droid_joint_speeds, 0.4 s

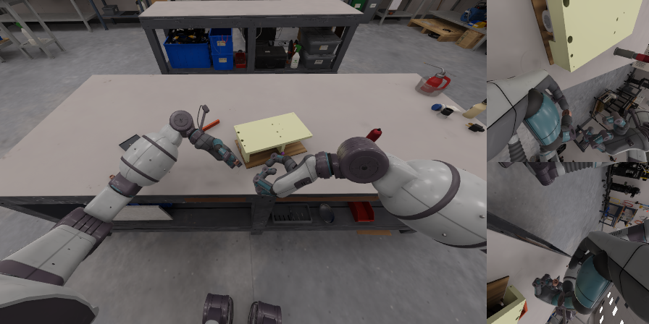R joints 66 57 -53 137 91 -47 -122, 502 -6 178, 60 70 -38, -80 51 -33, 16, tips 24 33 133, 26 83 135, 8 54 92. L joints 51 37 -26 101 110 -94 78, 541 80 134, -66 -73 18, -19 39 90, 4, tips 24 -41 133, 27 -74 135, 9 -56 78. Torso joints 416. Base. Head 8 54. Camera 216 10 599, 58 8 -81, 14 -99 0

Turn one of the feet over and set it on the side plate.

[-0.06, -0.15, -0.06, -0.10, -0.04, 0.07, -0.14, 0.87, 0.000, 0.000, 0.000, 0.000, 0.000, 0.000, 0.000, 0.000, 0.000, -0.13, -0.09, -0.01, 0.16, 0.09, 0.15, 0.34, 1.00, 0.000, 0.000, 0.000, 0.000, 0.000, 0.000, 0.000, 0.000, 0.000, 0.000, 0.000, 0.000, 0.000, 0.00, 0.00]
